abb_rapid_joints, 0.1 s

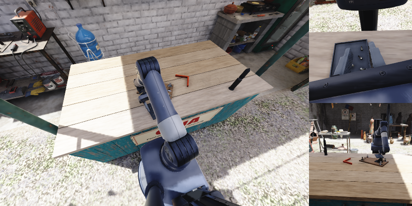R joints -7 68 69 -3 106 -11, 398 30 808, -88 -16 -45, -25 96 13, 36. Torso joints 455. Base. Camera 10 132 1469, 54 -18 -82, -31 -95 0
MoveAbsJ [-7.1,67.9,68.7,-3.3,106.0,-10.8], vmax, fine, tool0;
g_MoveTo 36.0;
Set_torso [455.0];
Set_base [0.0,0.0,0.0];

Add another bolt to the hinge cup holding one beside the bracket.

MoveAbsJ [-7.2,67.9,69.0,-3.3,105.8,-10.8], vmax, fine, tool0;
g_MoveTo 12.0;
